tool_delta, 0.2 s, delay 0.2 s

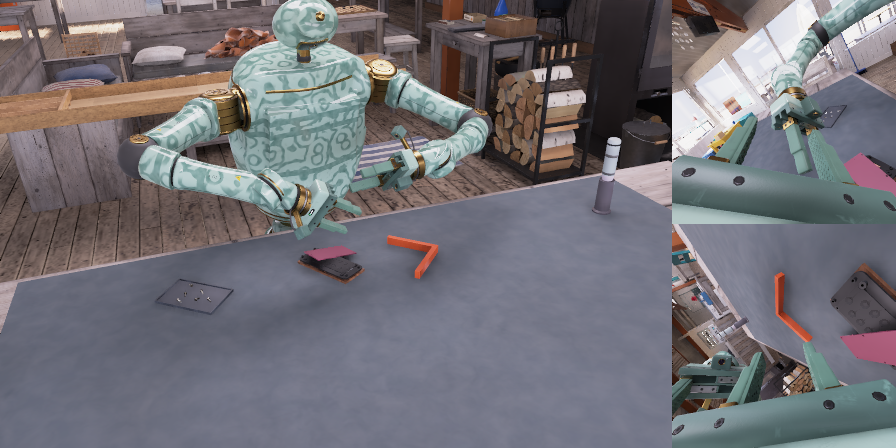R 0 603 1160, 78 53 32, -58 81 6, 49. L 30 514 1174, -88 1 -48, -34 71 62, 66. Base. Camera 1503, -2 47 88, 100 5 0

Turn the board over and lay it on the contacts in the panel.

R500499501500500500490 L500499498500500500500 B500500500
